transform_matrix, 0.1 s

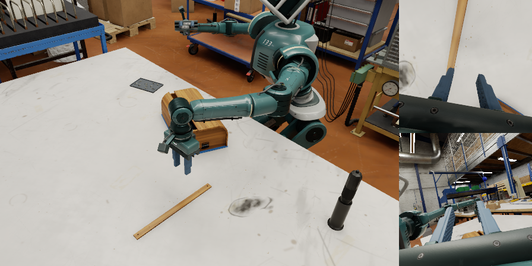R 441 -169 1088, 1 91 41, 100 -1 0, 40. L 493 564 883, -1 0 -100, 63 -77 0, 40. Base. Camera 510 1323 1586, -7 -80 -60, -100 8 1
right matrix: 0.001 1.000 0.007 0.441 -0.405 -0.006 0.914 -0.169 0.914 -0.004 0.405 1.088; gripper: 0.040
left matrix: 0.775 0.632 -0.008 0.493 0.632 -0.775 -0.003 0.564 -0.008 -0.003 -1.000 0.883; gripper: 0.040
base: 0.000 0.000 0.000

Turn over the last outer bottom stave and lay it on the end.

right matrix: 0.001 1.000 0.006 0.441 -0.406 -0.006 0.914 -0.168 0.914 -0.003 0.406 1.088
left matrix: 0.775 0.632 -0.002 0.496 0.632 -0.775 0.002 0.596 -0.001 -0.003 -1.000 0.844
